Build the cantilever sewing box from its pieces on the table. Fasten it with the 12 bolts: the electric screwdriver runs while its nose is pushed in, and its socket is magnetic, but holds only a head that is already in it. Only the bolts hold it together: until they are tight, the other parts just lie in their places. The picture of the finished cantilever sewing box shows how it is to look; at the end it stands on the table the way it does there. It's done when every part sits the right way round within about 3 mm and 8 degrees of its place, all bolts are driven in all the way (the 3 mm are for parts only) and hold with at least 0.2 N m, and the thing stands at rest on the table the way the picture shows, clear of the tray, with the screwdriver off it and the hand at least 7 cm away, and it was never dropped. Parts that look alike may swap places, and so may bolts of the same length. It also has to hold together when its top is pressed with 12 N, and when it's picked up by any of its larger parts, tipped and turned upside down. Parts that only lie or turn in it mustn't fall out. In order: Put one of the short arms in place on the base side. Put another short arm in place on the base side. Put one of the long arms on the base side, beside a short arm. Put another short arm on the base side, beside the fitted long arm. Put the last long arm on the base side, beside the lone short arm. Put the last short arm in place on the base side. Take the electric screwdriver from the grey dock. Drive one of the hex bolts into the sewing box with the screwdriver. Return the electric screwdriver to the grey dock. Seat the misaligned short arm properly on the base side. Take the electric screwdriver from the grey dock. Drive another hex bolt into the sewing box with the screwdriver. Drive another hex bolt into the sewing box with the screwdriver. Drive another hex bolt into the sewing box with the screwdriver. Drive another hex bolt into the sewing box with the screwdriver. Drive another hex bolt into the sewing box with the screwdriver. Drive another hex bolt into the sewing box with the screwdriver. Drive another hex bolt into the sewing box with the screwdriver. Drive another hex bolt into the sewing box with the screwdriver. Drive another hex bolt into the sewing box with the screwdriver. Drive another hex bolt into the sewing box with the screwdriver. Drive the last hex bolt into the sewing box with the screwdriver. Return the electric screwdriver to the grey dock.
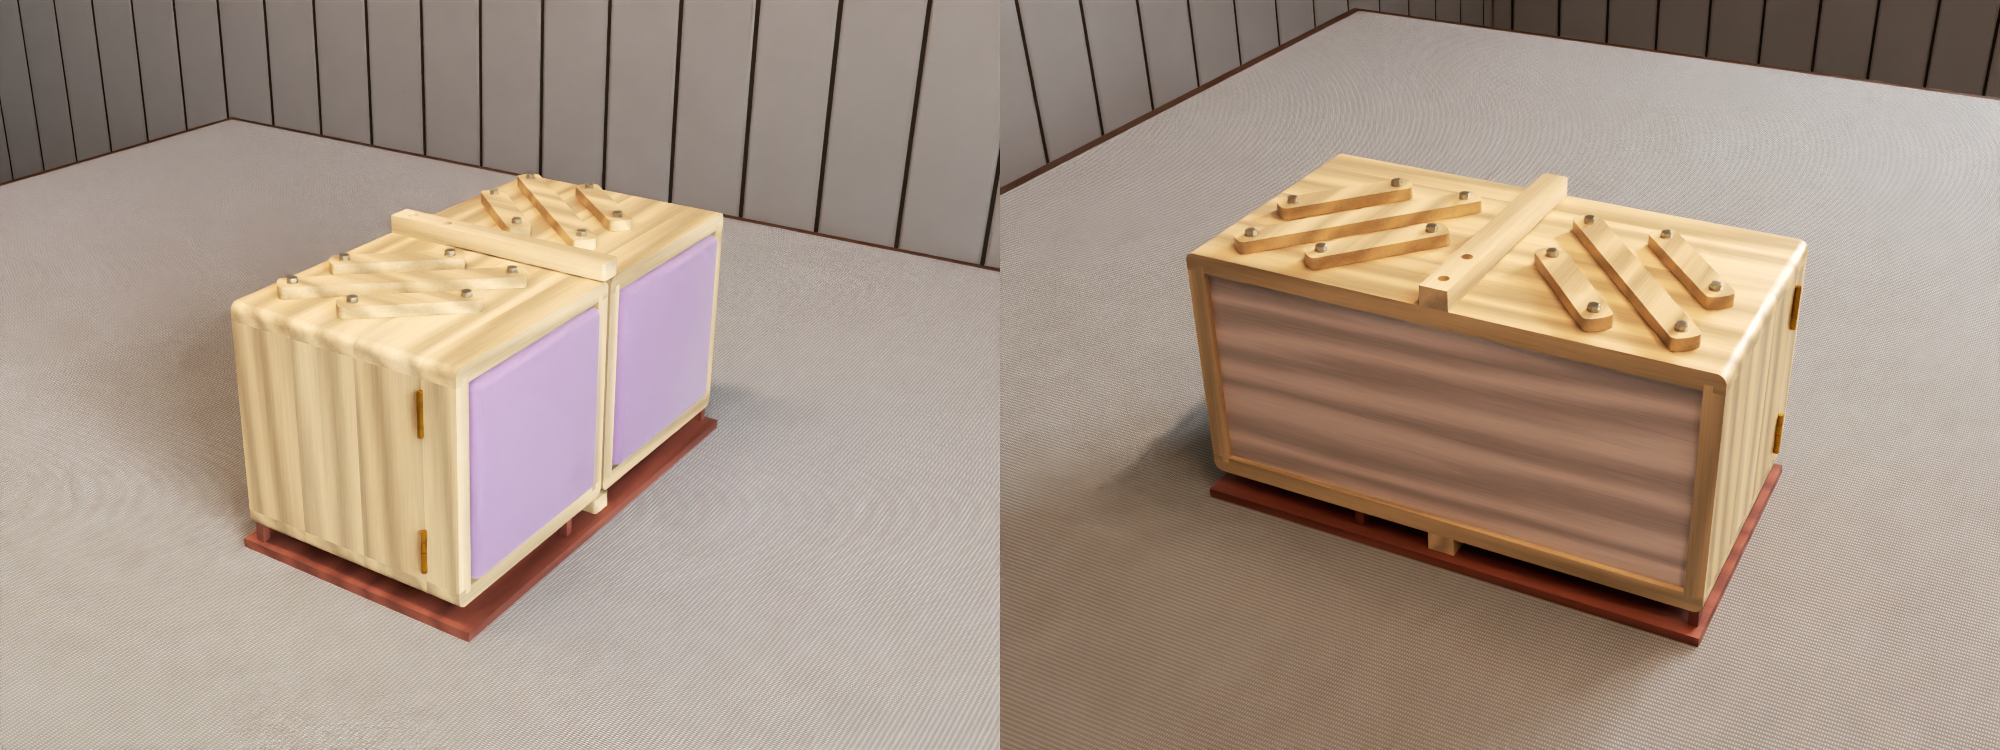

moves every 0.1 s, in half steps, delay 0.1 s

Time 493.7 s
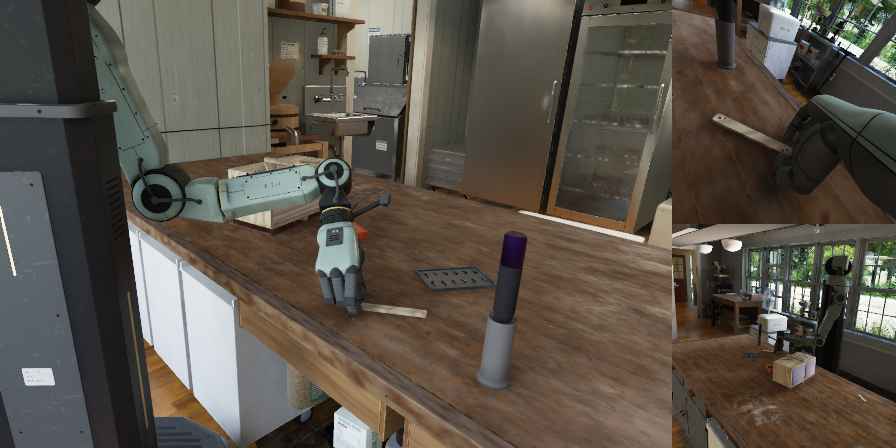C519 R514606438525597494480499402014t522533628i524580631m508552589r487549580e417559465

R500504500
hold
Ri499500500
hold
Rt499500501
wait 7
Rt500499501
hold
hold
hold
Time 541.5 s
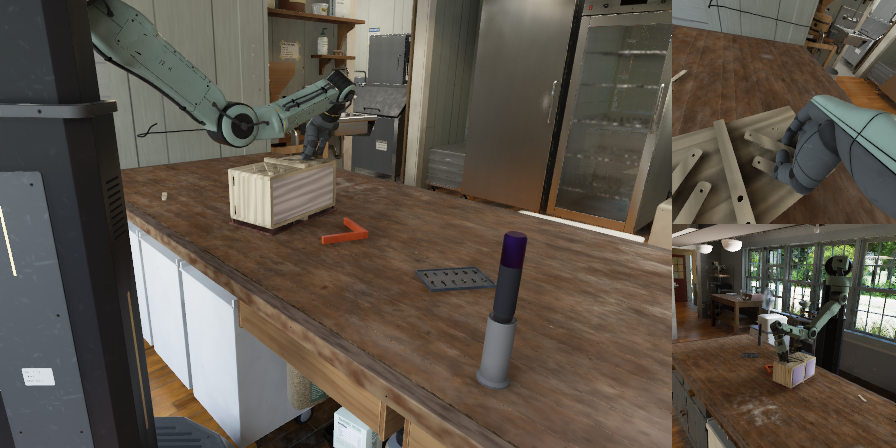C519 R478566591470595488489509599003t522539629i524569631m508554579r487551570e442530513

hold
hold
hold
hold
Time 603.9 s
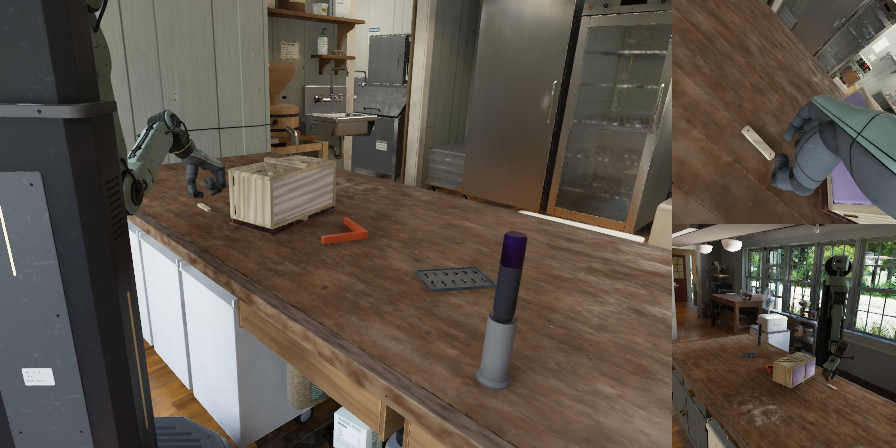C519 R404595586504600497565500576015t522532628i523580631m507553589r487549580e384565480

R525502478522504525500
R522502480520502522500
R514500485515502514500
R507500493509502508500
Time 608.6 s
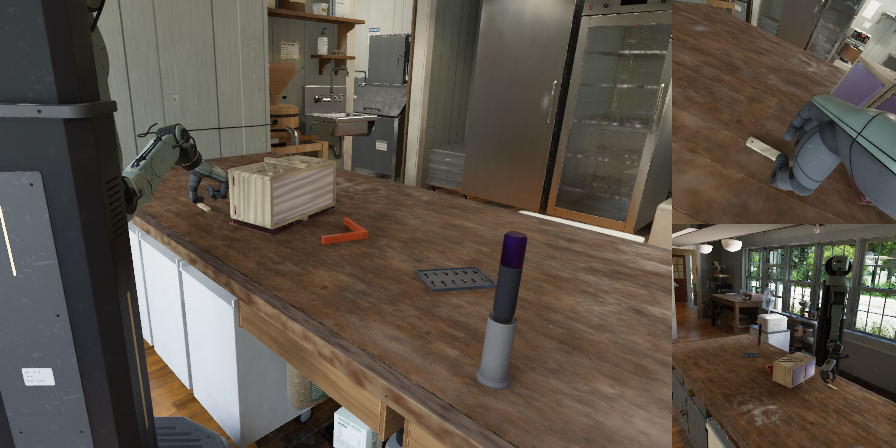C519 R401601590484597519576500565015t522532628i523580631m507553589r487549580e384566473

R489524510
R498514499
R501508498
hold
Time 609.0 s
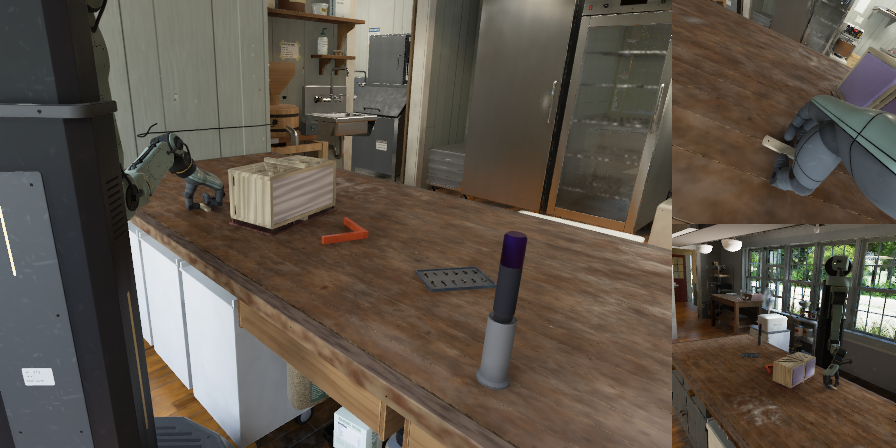C519 R398607594485597520579500561015t522532628i523580631m507553589r487549580e384565475

hold
R500504500
hold
Rt501500501
hold
hold
hold
Rt501500501
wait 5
Rt500503500i500497500
R500502500t500505500i501495500
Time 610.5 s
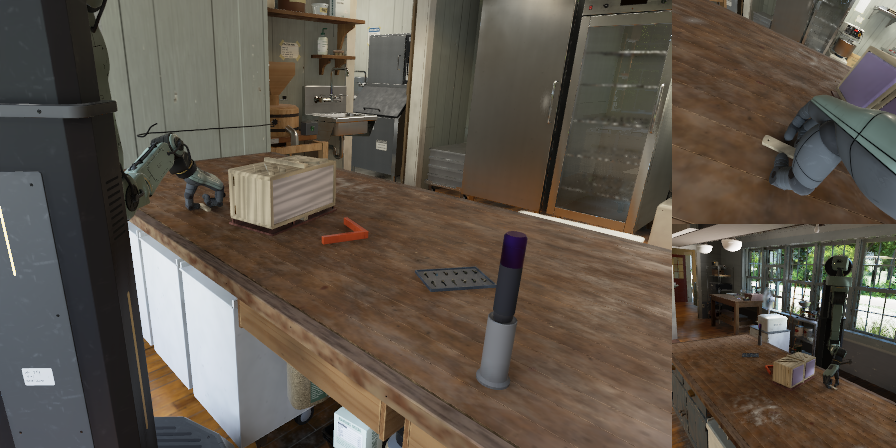C519 R398607594485597520579500561014t522533629i523580631m507553589r487549580e384565475

hold
Ri501495500
Ri500495500
Rt499501500i500495500
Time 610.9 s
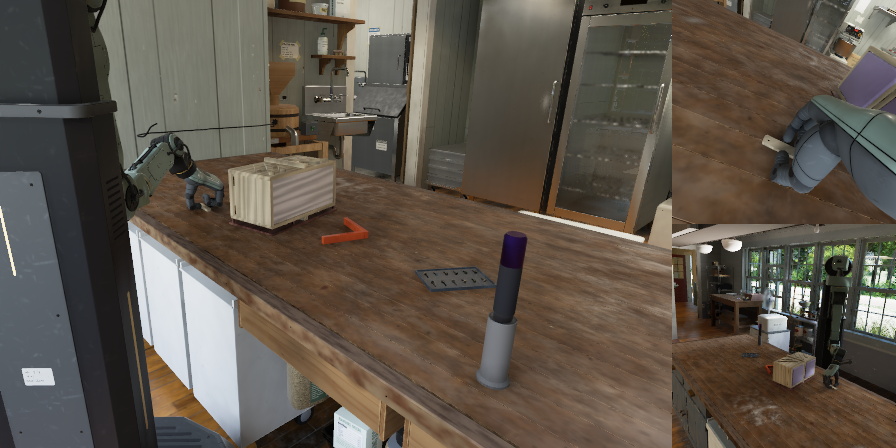C519 R398607594485597520579500561007t523537629i524574631m507553589r487549580e384565475

Rt499502500i500495500
Rt500503500i501495500
Rt500500501i500499500
Rt500500499i500498498r500500499
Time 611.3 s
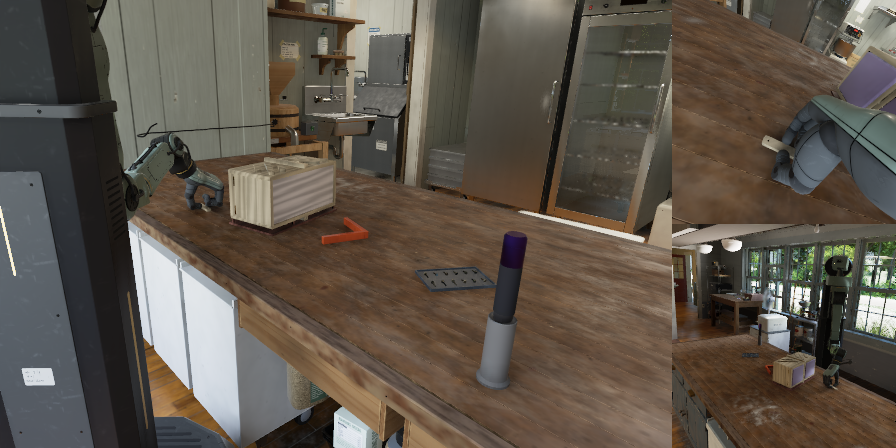C519 R398607594485597520579500561003t522539629i524570631m507553589r487549580e384565475

Rt500502498i500497497m500500496r500500496
Ri501496498
Rt500504499i501496499r500500496
Rm501500496r500500497
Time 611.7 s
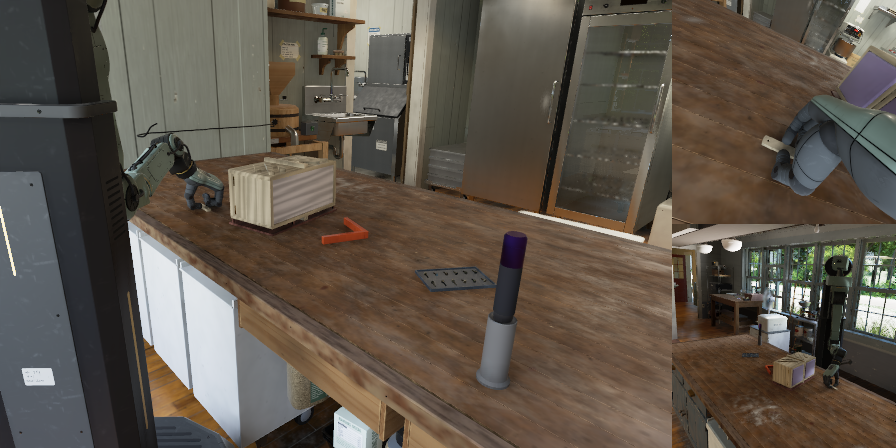C519 R398607594485597520579500561003t523539627i525569630m508553586r487549576e384565475

Rr500500497
R500498500t500504499i500496498m500500496r500500497
R500492500m500500496r500501497
R503482499i501495498r500501497
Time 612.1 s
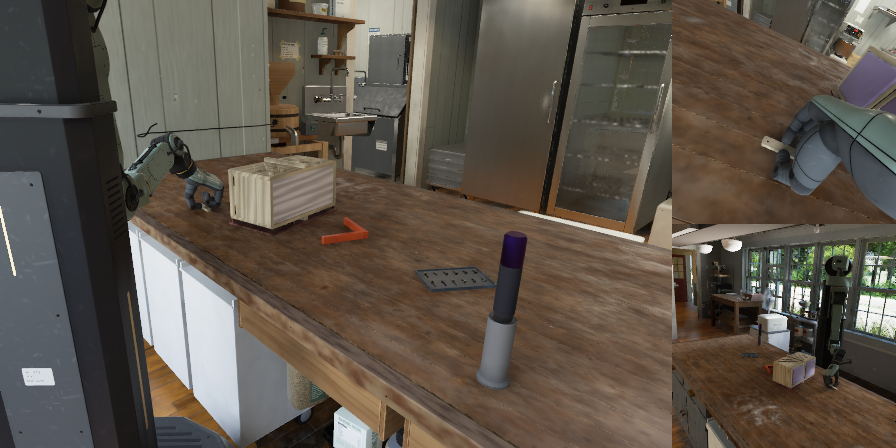C519 R398607594485597520579500561003t522539628i524569631m508553581r487549572e384565475

R503476499t501505499i501495498m500500497r500501497
R502478501m500501497r500501497
R499484502
Rm500501498r500501498
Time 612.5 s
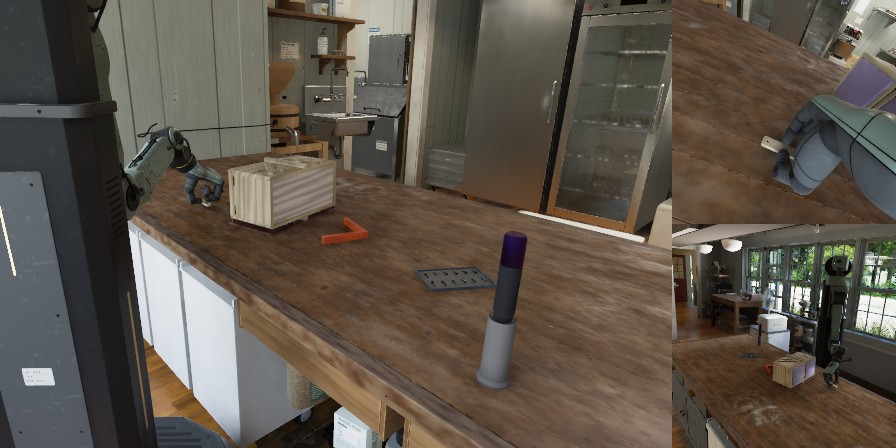C519 R398602594485597520579500561003t523539629i525569631m508553577r487550569e384565476

R500498500r500501499
hold
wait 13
R504494500
R511484502502496501500
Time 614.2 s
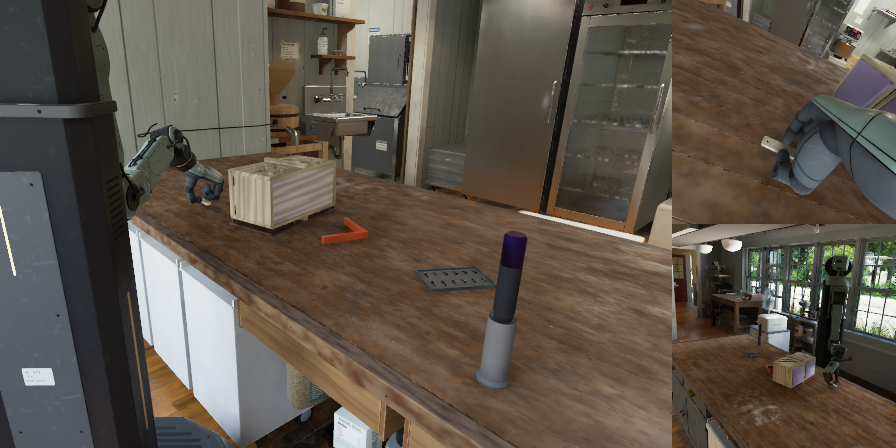C519 R398602594485597520579500561003t523539629i525569631m508554576r487551567e384565476

R520468503502492501500
R529452502499490502500
R538438503499488502500
R544432501499486502500
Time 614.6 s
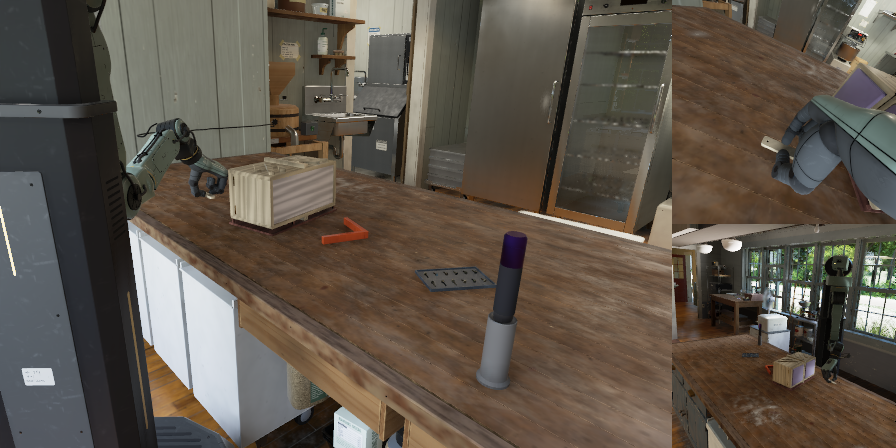C519 R402595594483597520576500565003t523539629i525569631m508554576r487551567e385565477

R544430501499486502500
R545430504500486500500
R543432506500486500500
R545430504499486502500
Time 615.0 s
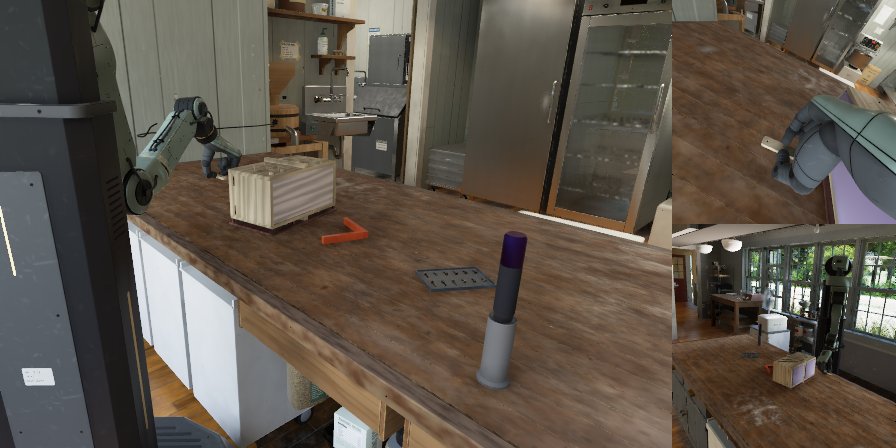C519 R412579595480596518569501573003t523539629i525569631m508554576r487551567e389564484

R547432504499484502500
R549434505499484502500
R555446506499482502500
R562462506499480502500
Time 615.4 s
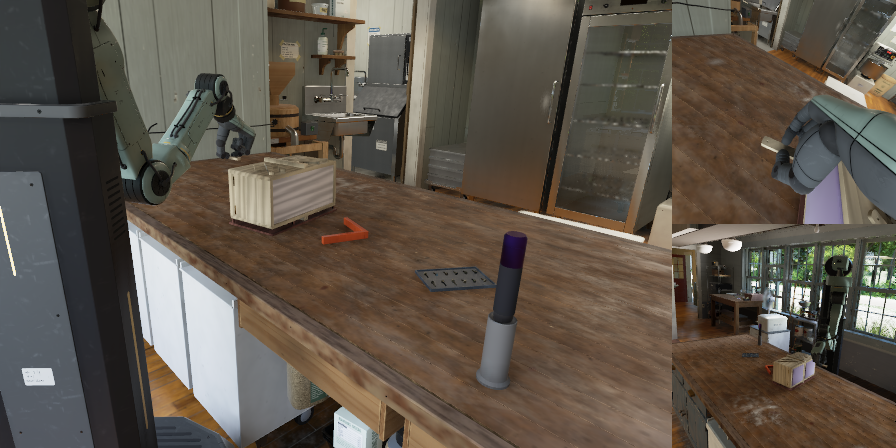C519 R422564596477596515559502580003t523539629i525569631m508554576r487551567e396560495

R570476506499478502500
R578488507498476503500
R585496508498474503500
R586500509499474502500
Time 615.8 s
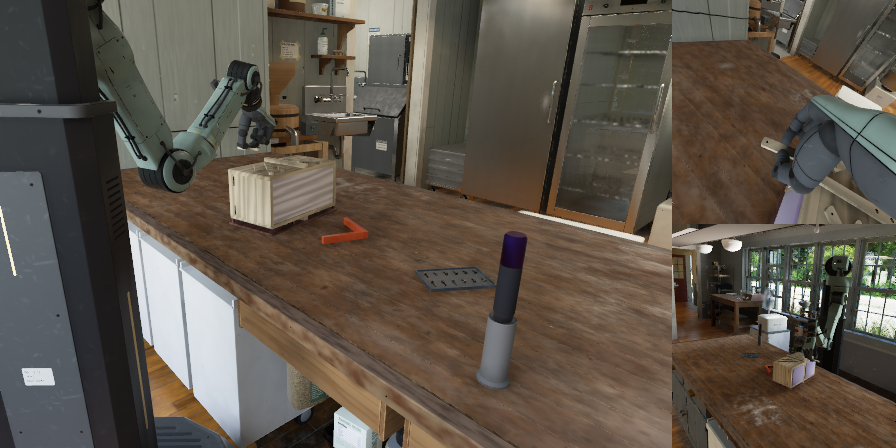C519 R437559597473596509545504589003t523539629i525569631m508554576r487551567e408555503

R586500509499474502500
R585498508499474502500
R584496505499474502500
R582496504500474500500
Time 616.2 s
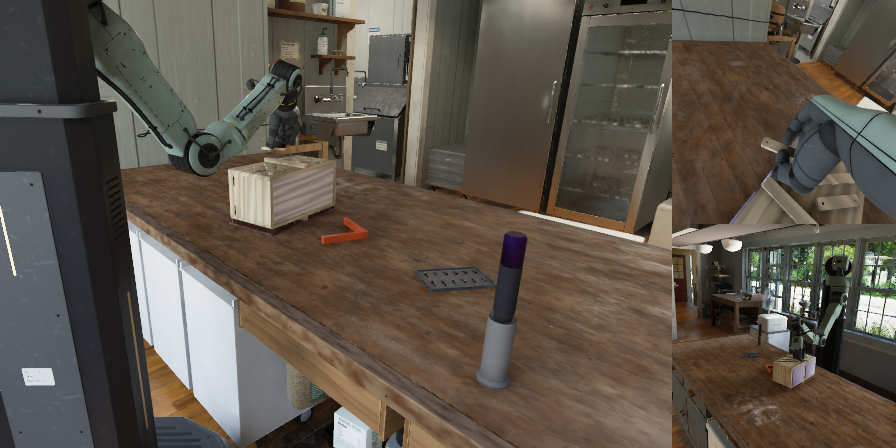C519 R456559599470595502525506597003t523539629i525569631m508554576r487551567e423546509

R578498507500476500500
R576502507499478502500
R570502506500478500500
R561500505500480500500
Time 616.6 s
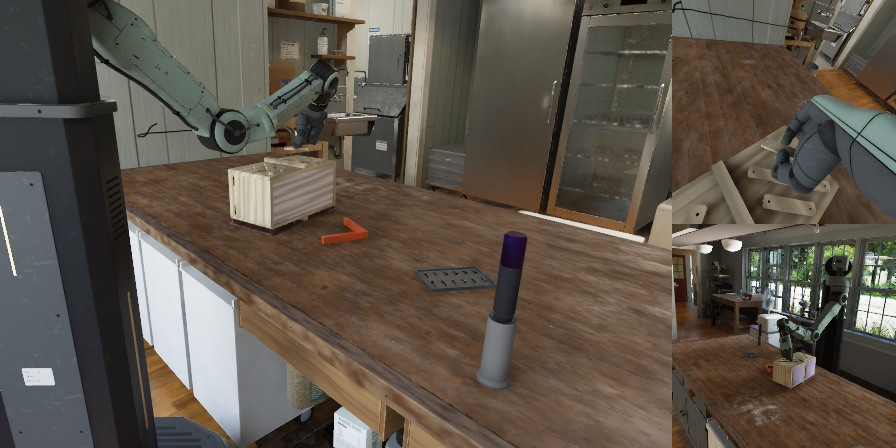C519 R474559599468595494505508600003t523539629i525569631m508554576r487551567e438532515

R553498505498484499500
R546496505498486499500
R535496505501490498500
R520498503501494498500
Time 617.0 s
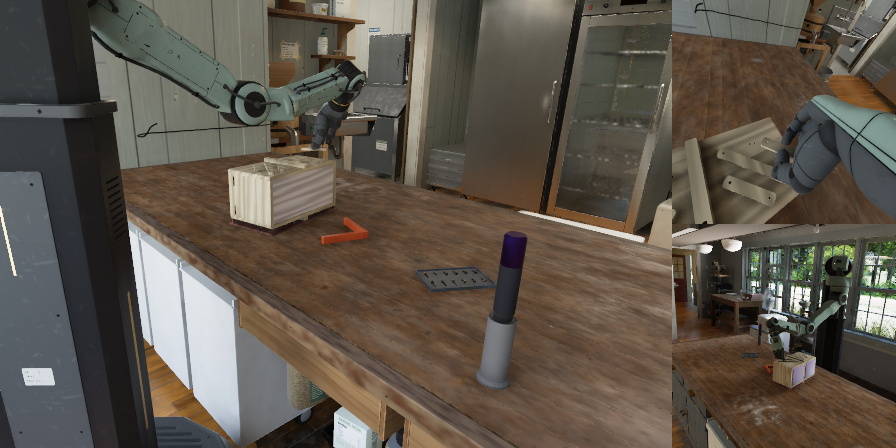C519 R486559600469594489490509599003t523539629i525569631m508554576r487551567e449517520

R507500500
hold
hold
hold
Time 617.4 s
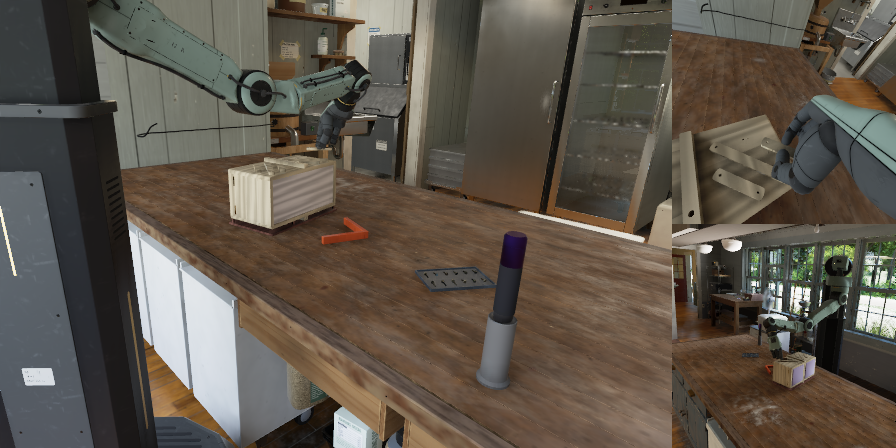C519 R489558600469594488488509599003t523539629i525569631m508554576r487551567e451513521

Rt501505497
hold
hold
hold
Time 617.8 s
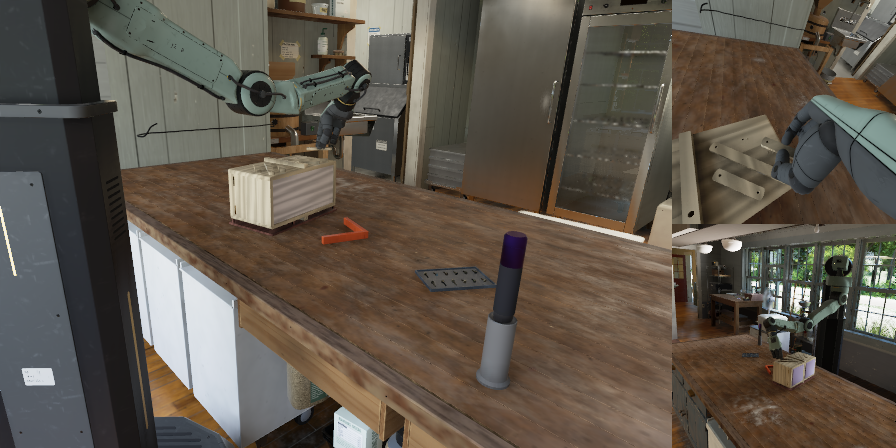C519 R489558601470595488488509599003t523539628i525569631m508554576r487551567e451513521

hold
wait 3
Rt500504498
hold
Rt500505498
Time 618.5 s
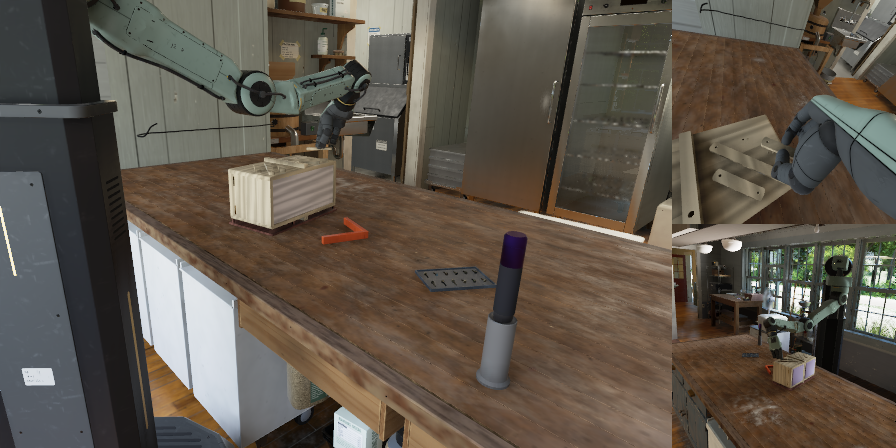C519 R489558601470595488488509599003t523539628i525569631m508554576r487551567e451513521

hold
hold
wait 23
Rt501504498
R496502500i500496498m500500501
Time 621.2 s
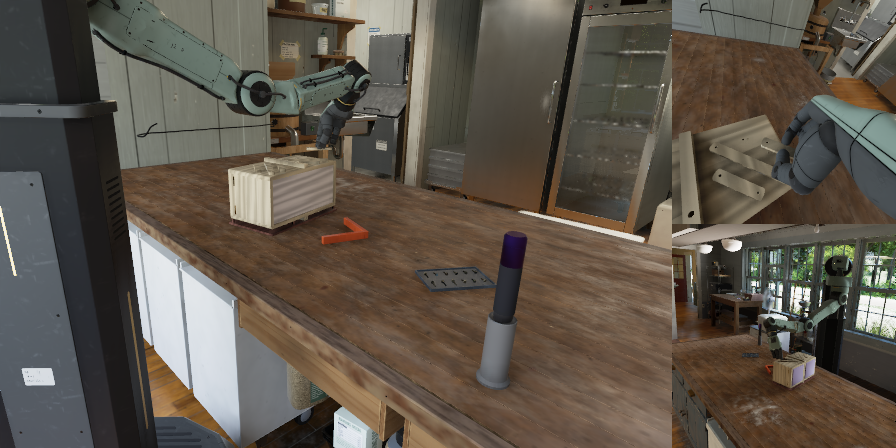C519 R489558601470595488488509599003t523539628i525569631m508554576r487551567e451513521

R488504500r500500501
R478508501t500504499i501497499m500500502
R469510500500502500500r500500502
R463514498t500503499m500499502r500499502
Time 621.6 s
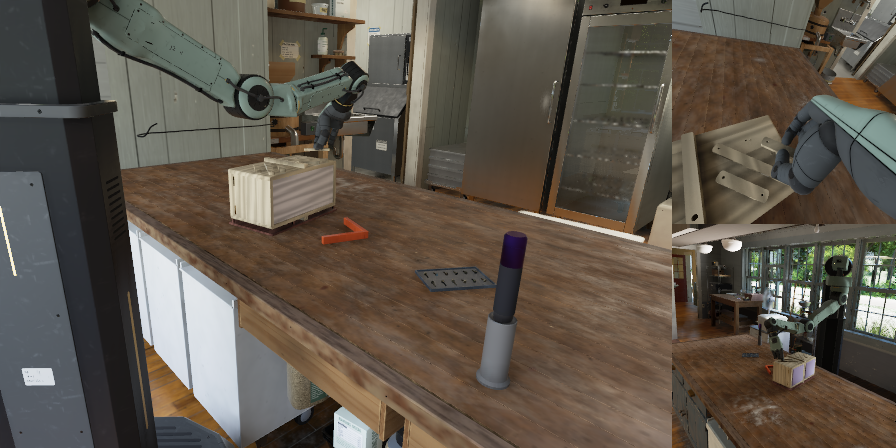C519 R486559601470595488488508599003t523539628i524569631m508554577r487551568e449516521

R464514497
R472514496
R480514497m500500501
R487510499i500497498r500500501
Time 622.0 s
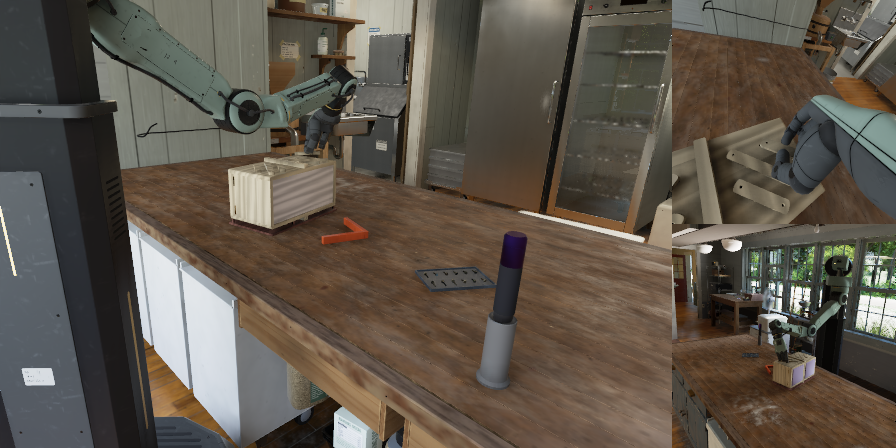C519 R479562600470595489489508599002t523539629i525569631m508553579r487550570e444524519

R492506502
hold
hold
hold
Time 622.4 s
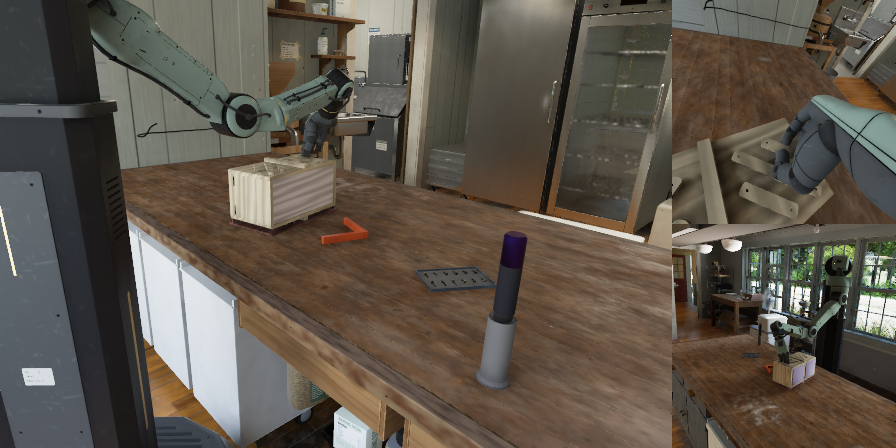C519 R477564600470595488489509599002t523539629i524569631m508553579r487550571e442526518

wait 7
R498500499500502500500
hold
R500500500
hold
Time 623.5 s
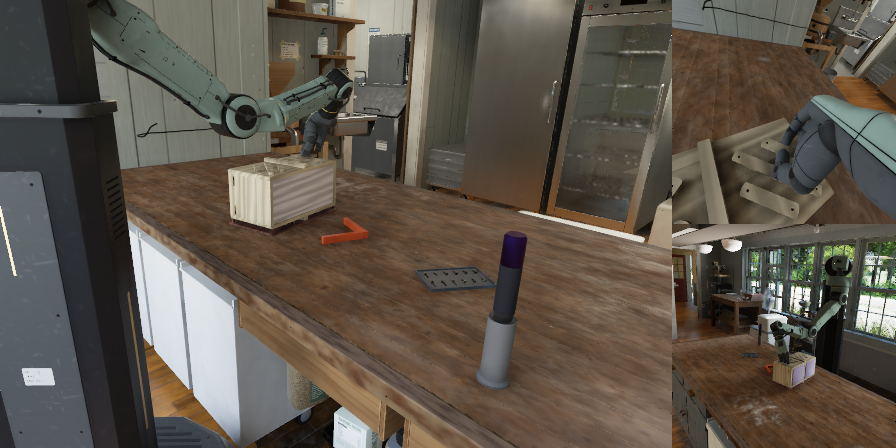C519 R477564600469595489490509599002t523539629i524569631m508553579r487550571e442526518

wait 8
R498500499
R498500496500502500500
hold
R498500499500502500500
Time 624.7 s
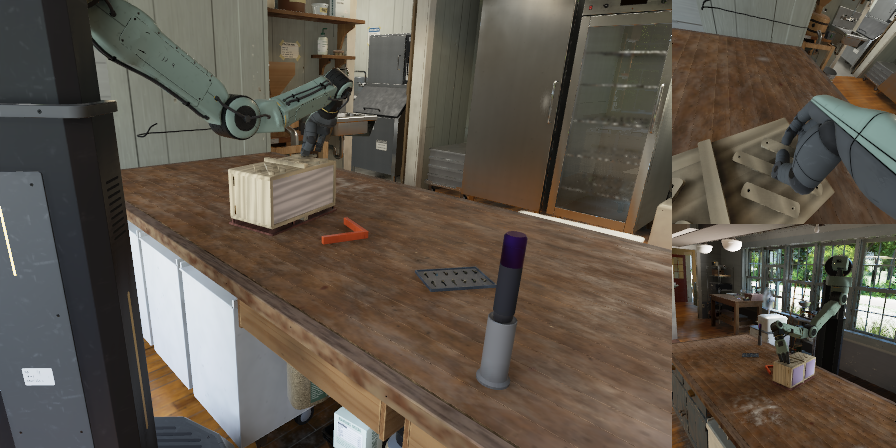C519 R477564600469595489491508599002t523539629i524569631m508553579r487550571e442527518

hold
hold
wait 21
R500502500
R500506500
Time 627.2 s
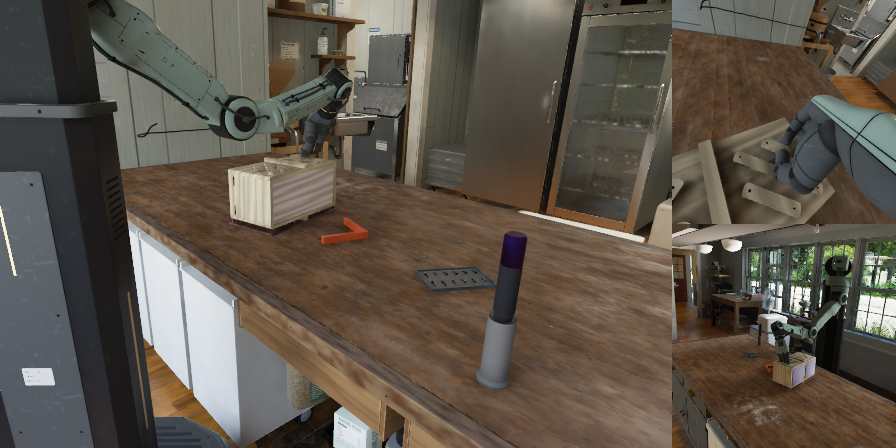C519 R477564600469595489491509599002t523539629i524569631m508553579r487550571e442527518

R500508500e500510500
R500506500
hold
hold
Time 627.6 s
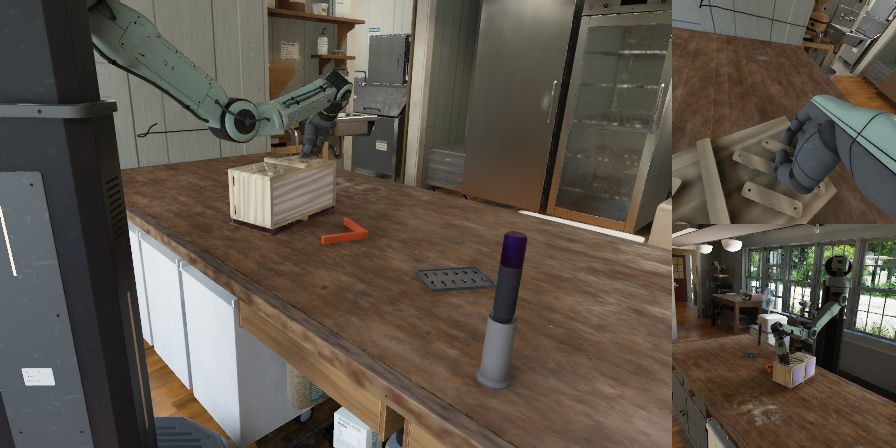C519 R477566600469595489491509599003t523539629i524569631m508553579r487550571e442529518

Ri500497499
hold
hold
hold
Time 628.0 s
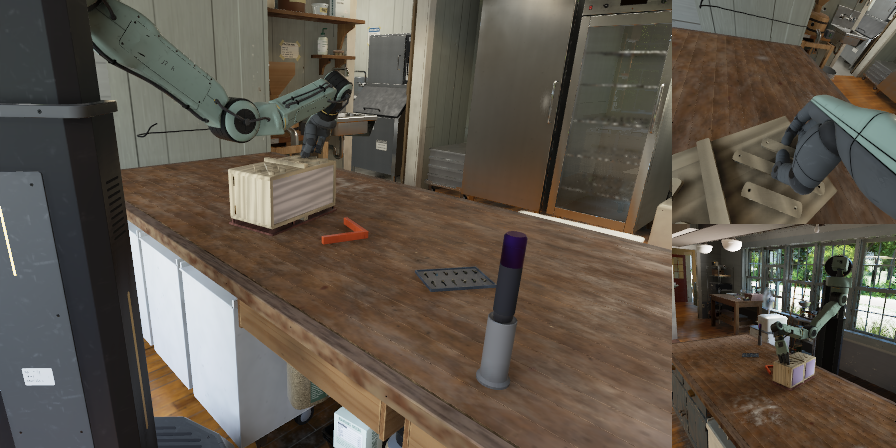C519 R477566600469595489491508599002t523539629i524569631m508553579r487550571e442528518

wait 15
Ri500498499
Rt500501499i500499499
Rt500499500i500501500
hold
Rt500499500i500501500
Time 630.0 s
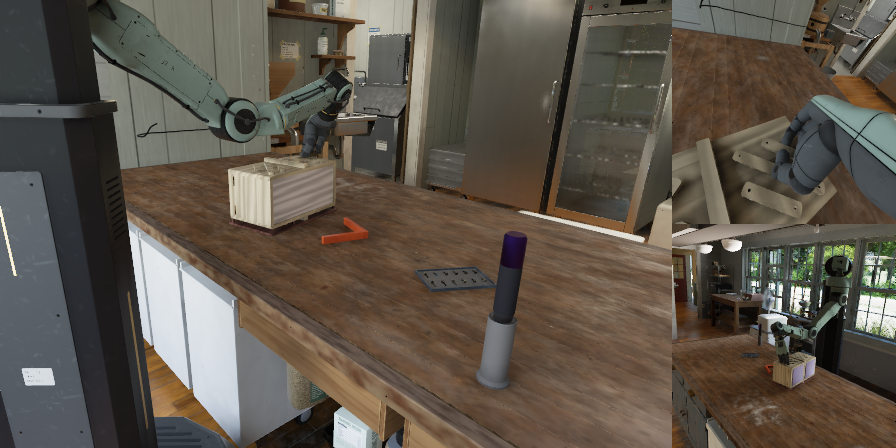C519 R477566600469595489491509599003t523539628i524569631m508553579r487550571e442528518

Rt500498500i500504500m500500502r500499502
Rt500496500i499506500m500499506r500499505
Rt500498500m500500507r500499506
Rm500500507r500499506
